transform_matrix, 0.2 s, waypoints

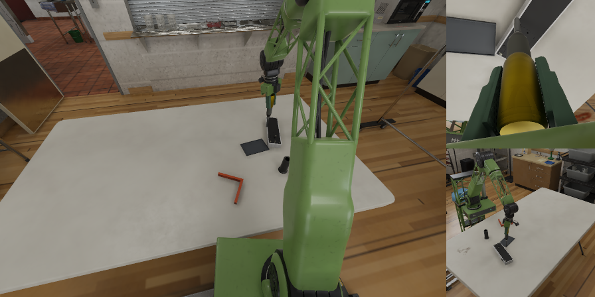R 822 -39 214, -10 -18 -98, 71 -70 6, 34. Base. Head 2 48. Camera 20 197 746, 67 2 -74, 3 -100 0
matrix: 0.696 0.711 -0.099 0.822 0.690 -0.701 -0.182 -0.039 -0.199 0.059 -0.978 0.214; gripper: 0.034
base: 0.000 0.000 0.000
head: 0.034 0.836

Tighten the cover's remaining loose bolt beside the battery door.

matrix: 0.521 0.851 -0.069 0.791 0.835 -0.524 -0.167 -0.043 -0.179 0.030 -0.983 0.216; gripper: 0.026
